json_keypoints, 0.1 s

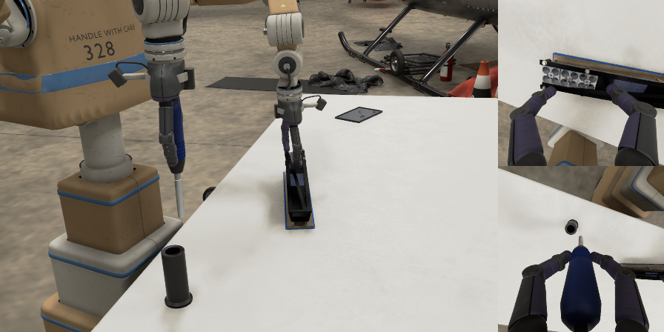R 428 -262 261, -3 1 -100, -45 89 3, 26, tips 0 -22 146, 0 21 146. L 394 231 76, -4 7 -100, 63 -77 -8, 80, tips 0 49 146, 0 -48 146. Base. Camera 953 -919 558, -47 80 -37, 87 49 -6
{"right": {"points": [431.9, -263.6, 380.7, 438.5, -282.6, 260.2, 417.6, -241.5, 261.4], "thumb": [0.0, -21.8, 146.0], "index": [0.0, 20.9, 146.2]}, "left": {"points": [398.8, 222.5, 195.4, 425.9, 192.9, 71.8, 362.9, 269.8, 79.8], "thumb": [0.0, 48.6, 146.0], "index": [0.0, -47.7, 146.0]}, "base": [0.0, 0.0, 0.000]}

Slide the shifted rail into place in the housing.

{"right": {"points": [431.4, -263.7, 381.7, 434.8, -276.0, 261.3, 420.8, -248.4, 262.1], "thumb": [0.0, -6.4, 140.0], "index": [0.0, -3.7, 136.1]}, "left": {"points": [397.5, 222.9, 195.1, 425.1, 192.3, 71.7, 362.4, 270.1, 79.1], "thumb": [0.0, 48.3, 146.0], "index": [0.0, -47.4, 146.5]}}
